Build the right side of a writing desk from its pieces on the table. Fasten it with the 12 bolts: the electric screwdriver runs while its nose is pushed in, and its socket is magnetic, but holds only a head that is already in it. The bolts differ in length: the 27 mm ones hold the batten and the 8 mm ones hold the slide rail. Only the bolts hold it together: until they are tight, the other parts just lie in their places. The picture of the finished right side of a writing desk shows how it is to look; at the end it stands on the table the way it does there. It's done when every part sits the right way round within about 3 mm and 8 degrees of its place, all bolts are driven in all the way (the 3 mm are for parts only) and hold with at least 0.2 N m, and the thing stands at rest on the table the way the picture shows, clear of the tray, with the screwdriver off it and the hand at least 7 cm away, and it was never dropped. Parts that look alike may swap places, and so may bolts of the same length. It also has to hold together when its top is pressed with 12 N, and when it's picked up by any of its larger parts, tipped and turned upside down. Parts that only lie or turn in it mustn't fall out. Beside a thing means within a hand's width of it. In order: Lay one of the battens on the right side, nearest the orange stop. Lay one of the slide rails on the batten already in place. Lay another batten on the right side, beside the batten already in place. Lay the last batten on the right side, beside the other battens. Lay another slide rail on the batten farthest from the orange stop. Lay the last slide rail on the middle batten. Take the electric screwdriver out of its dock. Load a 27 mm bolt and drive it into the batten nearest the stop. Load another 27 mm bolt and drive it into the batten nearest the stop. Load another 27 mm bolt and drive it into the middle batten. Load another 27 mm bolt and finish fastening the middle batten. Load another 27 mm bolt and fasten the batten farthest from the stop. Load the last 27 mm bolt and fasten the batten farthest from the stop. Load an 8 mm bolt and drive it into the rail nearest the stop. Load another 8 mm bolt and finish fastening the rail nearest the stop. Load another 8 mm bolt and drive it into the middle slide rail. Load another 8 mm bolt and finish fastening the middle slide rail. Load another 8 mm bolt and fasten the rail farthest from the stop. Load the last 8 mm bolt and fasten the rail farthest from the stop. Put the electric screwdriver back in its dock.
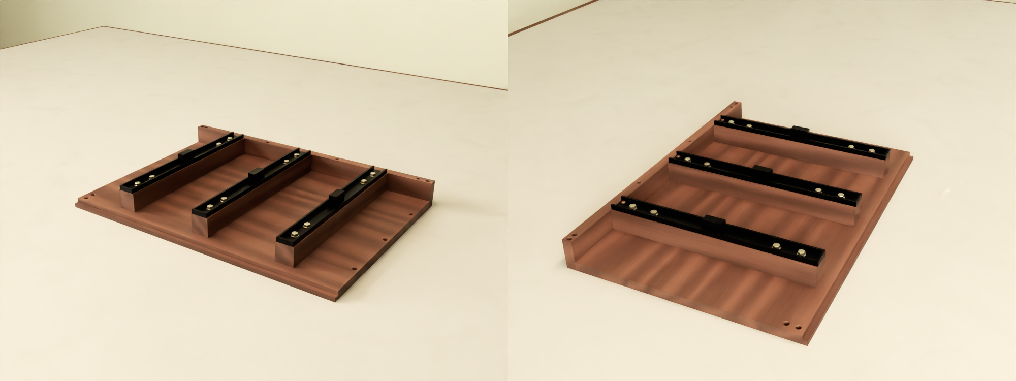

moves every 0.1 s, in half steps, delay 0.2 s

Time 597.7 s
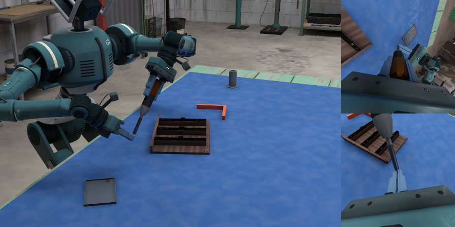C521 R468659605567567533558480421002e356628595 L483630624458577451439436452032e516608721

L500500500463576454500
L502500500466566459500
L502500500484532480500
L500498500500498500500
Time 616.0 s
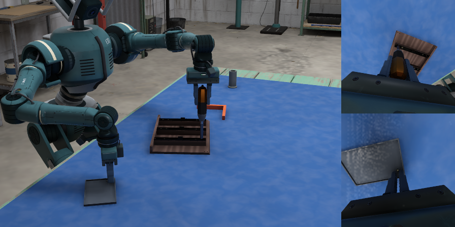C521 R451683576502600501482499598007e378626592 L529642639496600502400496497032e507599709

hold
R500502500
hold
hold
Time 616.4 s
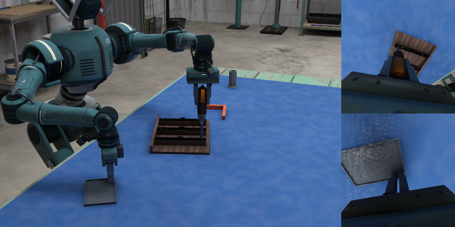C521 R451684576502600501482499598007e378626592 L529642639496600502400496497032e507599709

hold
hold
hold
R500502502
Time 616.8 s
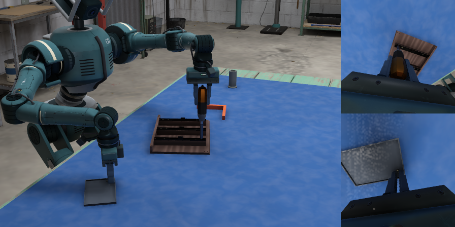C521 R451684576502600501482499598007e378626592 L529642639496600502400496497032e507599709

R498502502500500500493
hold
hold
hold
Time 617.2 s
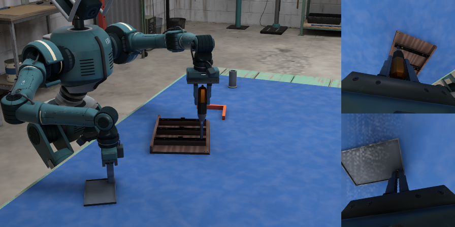C521 R451684576502600501482499598003e378626592 L529642639496600502400496497032e507599709

hold
R500502502
L500498500
hold
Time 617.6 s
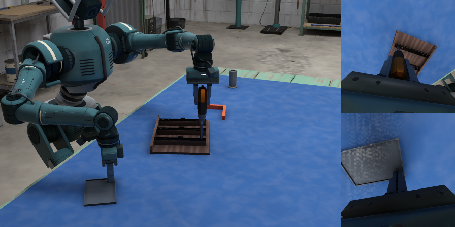C521 R451684576502600501482499598002e378626592 L529642639496600502400496497032e507599709

hold
hold
hold
hold
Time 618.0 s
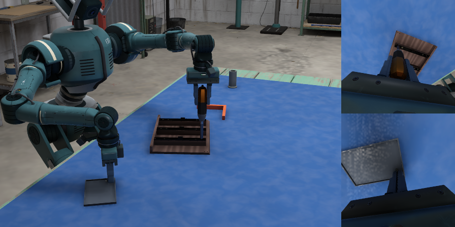C521 R451684577502600501482499598002e378626592 L529642639496600502400496497032e507599709

hold
hold
hold
hold
